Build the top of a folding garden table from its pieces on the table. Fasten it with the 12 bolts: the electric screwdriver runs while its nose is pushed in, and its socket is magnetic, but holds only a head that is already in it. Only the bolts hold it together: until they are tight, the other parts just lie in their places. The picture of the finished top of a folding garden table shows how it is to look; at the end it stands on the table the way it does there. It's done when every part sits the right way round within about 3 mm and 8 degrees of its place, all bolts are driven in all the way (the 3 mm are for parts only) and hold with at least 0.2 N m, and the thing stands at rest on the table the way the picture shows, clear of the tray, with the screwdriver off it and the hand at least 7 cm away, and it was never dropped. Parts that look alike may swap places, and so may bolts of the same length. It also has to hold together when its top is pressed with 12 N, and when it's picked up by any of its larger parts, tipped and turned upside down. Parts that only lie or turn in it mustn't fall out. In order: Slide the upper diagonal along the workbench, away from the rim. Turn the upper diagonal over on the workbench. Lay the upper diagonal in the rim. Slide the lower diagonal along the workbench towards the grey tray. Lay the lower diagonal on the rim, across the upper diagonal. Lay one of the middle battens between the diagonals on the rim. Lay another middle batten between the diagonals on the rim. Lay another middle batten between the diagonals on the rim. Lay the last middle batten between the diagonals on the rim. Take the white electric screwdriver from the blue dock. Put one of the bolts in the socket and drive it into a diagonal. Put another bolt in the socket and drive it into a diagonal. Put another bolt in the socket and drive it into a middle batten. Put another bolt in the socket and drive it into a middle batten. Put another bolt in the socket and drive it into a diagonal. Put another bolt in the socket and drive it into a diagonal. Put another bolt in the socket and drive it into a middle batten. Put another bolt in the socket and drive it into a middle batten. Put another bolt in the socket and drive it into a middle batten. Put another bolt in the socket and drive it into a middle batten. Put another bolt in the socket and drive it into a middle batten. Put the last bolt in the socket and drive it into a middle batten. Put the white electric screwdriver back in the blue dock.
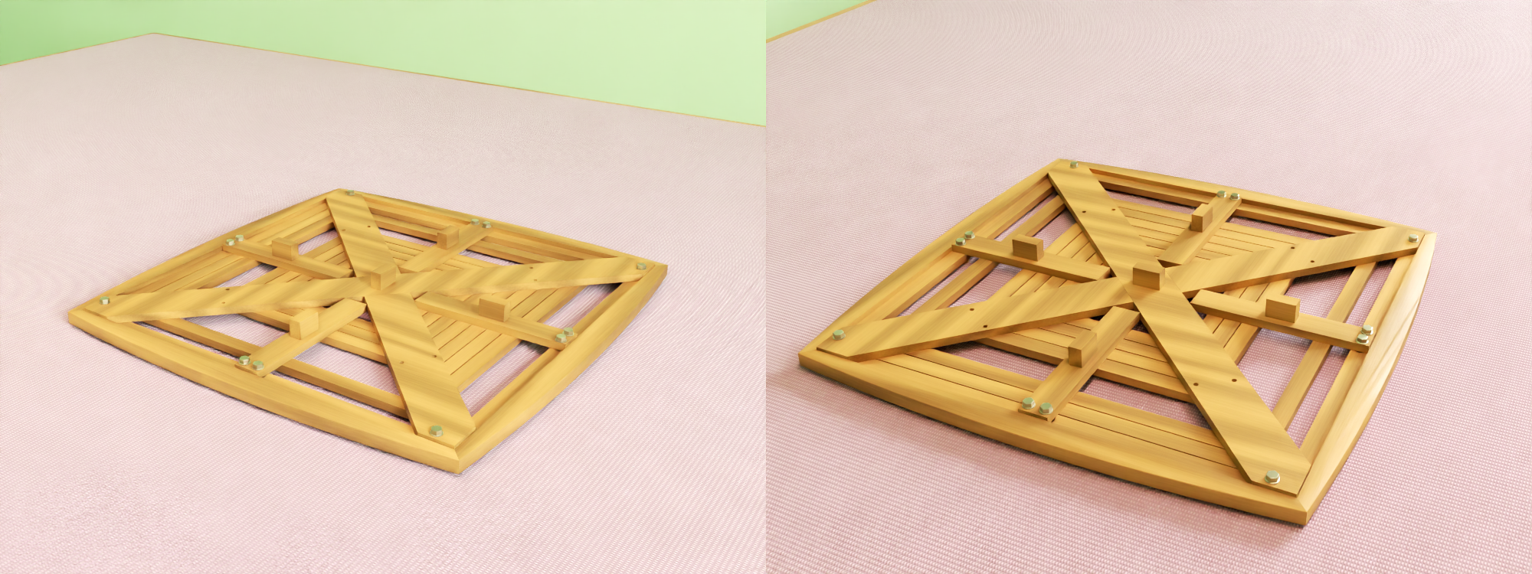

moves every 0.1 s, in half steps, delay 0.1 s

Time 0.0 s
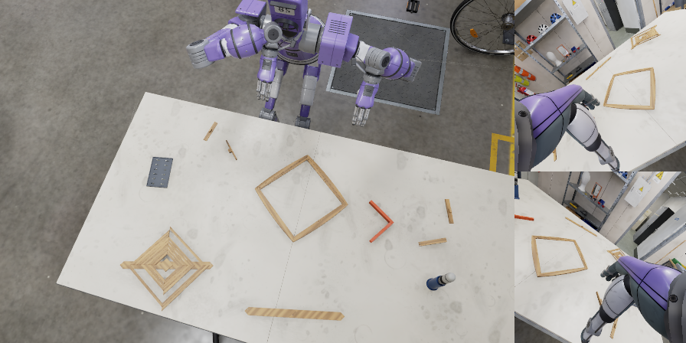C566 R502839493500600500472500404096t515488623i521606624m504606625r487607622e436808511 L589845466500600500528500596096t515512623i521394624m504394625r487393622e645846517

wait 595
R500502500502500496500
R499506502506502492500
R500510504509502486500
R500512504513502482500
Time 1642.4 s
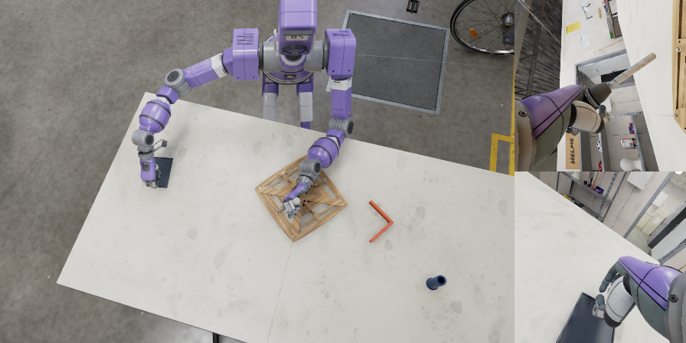C566 R375909421509600498489499401000t518536607i518558608m507543574r490540566e404855513 L526880366518523404591534525000t535436602i520461567m505462566r491465560e581893477

R490538502
R500522500
R500506500
Lm500492494
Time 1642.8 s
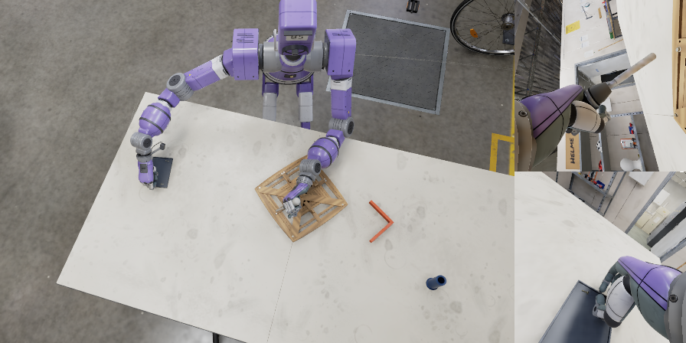C566 R372915422507600499489500401000t518536607i518558608m507543574r490540566e406859510 L526880366518522404591534525000t535436602i520461567m505462566r490465560e581893476

hold
hold
Li501492491
hold
hold
Lm501493493
hold
hold
hold
hold
hold
Lm500492494
hold
Lm499492494
hold
hold
hold
hold
hold
hold
hold
Lm500493493
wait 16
Lr499493493
hold
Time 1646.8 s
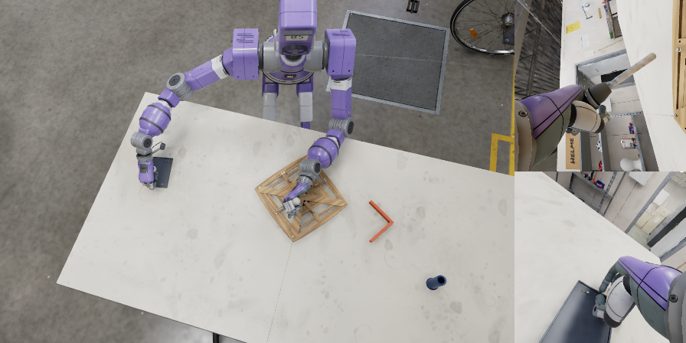C566 R372915422507600499489500401000t518536607i518558608m507543574r490540566e406859510 L526881366518522404591534525000t535436602i520461567m505462566r490465560e581893477

hold
hold
Lm501492494
hold
Lr499492494
Lm500492494
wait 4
Lm499492494
hold
hold
hold
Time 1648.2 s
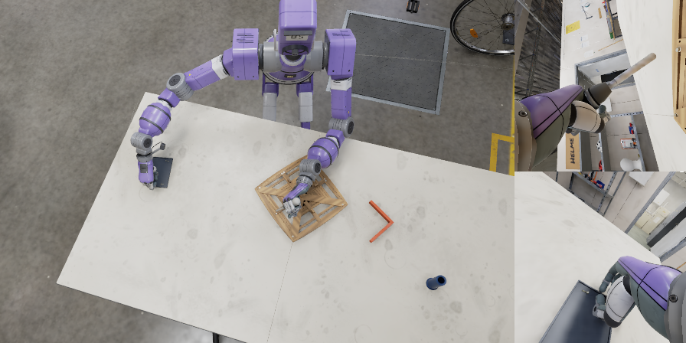C566 R372915422507600499489500401000t518536607i518558608m507543574r490540566e406859510 L526881366518522404591534525000t535436602i520461567m505462567r490465560e581893477

hold
Lr500492494
hold
hold
hold
hold
Lm500493493
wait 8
Lm501492494
hold
hold
Lr499493493
hold
hold
Lm499493493
hold
hold
R507500499500498500500t500498500i500502500 Lr499492494
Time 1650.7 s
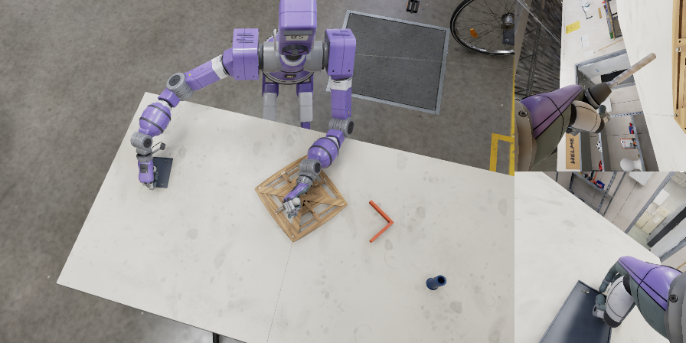C566 R372915422507600499489500401000t518536607i518558608m507543574r490540566e406859510 L526881366518522404591534525000t535436602i520461567m505463566r490465560e581893477

R520502496500488500500
R529506494499482502500
R527514495499484502500 Lm500492494
R520518496500490500500
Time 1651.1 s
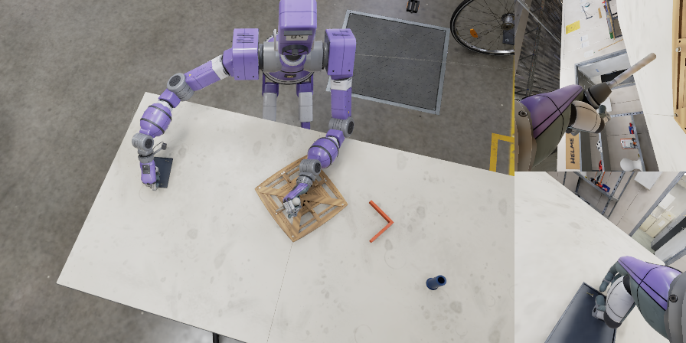C566 R376915421506600499497500400003t518534607i518559608m507543574r490540566e407860510 L526881366518522404591534525000t535436602i520461567m505463566r490465560e581893477

R510516498
R503510499
hold
hold
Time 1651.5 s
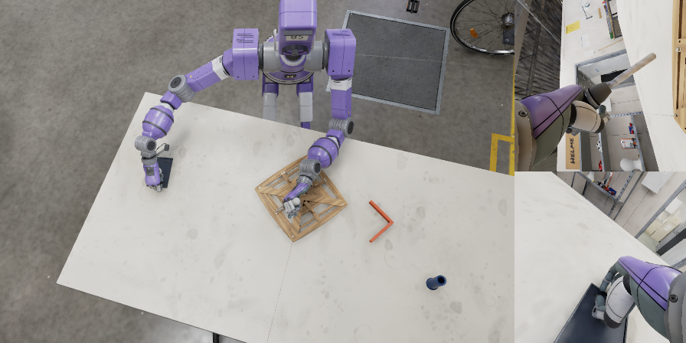C566 R378918421507600500500500400003t518534607i518559608m507543574r490540566e407861509 L526881366518523404591534525000t535436602i520461567m505462566r490465560e581893477

hold
hold
Li500492490
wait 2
R499502502
hold
R500502500
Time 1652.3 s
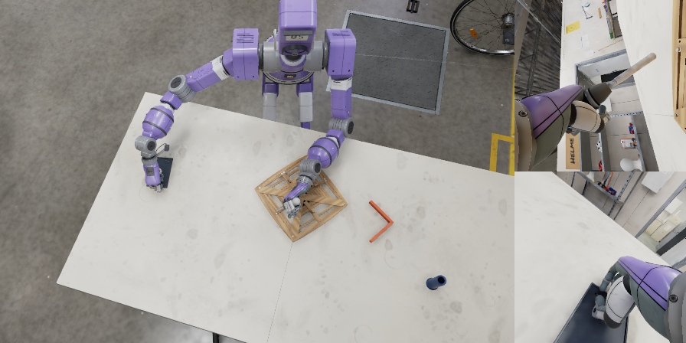C566 R378919421507600500500500400003t518534607i518559608m507543574r490540566e407861509 L526881366518522404591534525000t535436602i520462566m505462566r490465560e581893477

R501502503 Li501492491
R500502504
R500502509
R501502512
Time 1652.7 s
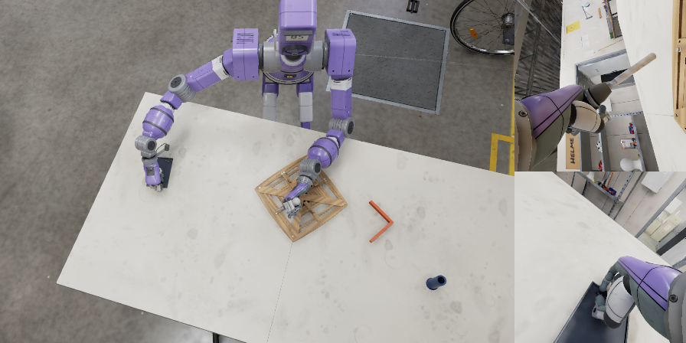C566 R378919422507600500500500400003t518534607i518559608m507543574r490540566e407861510 L526881366518522404591534525000t535436602i520462566m505462566r490465560e581893477

R500502513 Lr500492494
R499500515
R498500514
R498500513
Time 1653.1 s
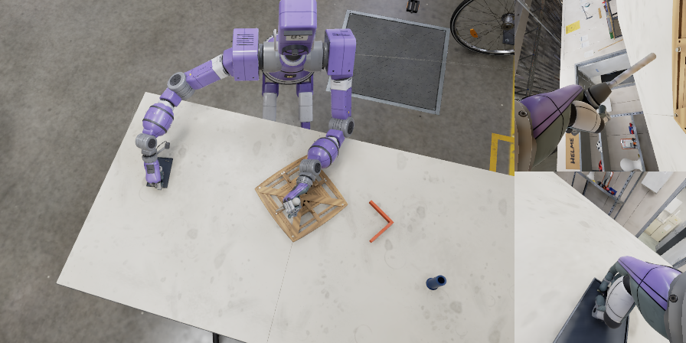C566 R378919425506600500500500400003t518534607i518560608m507543574r490540566e406860513 L526881366518522404591534525000t535436602i520461567m505462566r491465560e581893477

R500500509
R500502509 Li501492491
hold
R501500503
